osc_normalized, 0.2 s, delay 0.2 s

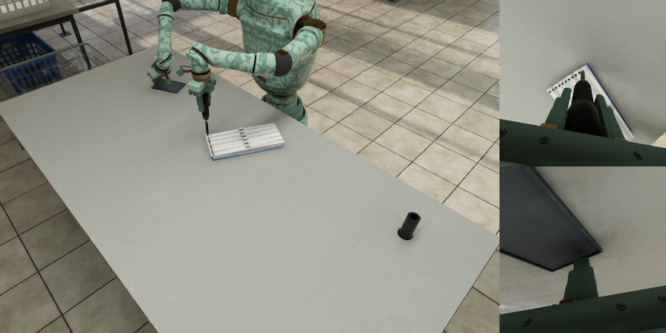R 546 -389 25, 6 -57 -82, 99 11 0, 0. L 628 153 184, 1 0 -100, -96 -27 -1, 34. Base. Camera 1275 1115 965, -48 -53 -70, -73 68 -1

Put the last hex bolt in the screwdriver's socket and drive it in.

[-0.001, 0.002, -0.001, 0.000, 0.000, 0.000, 1.00, 0.000, 0.000, 0.000, 0.000, 0.000, 0.000, 0.56, 0.000, 0.000, 0.000]
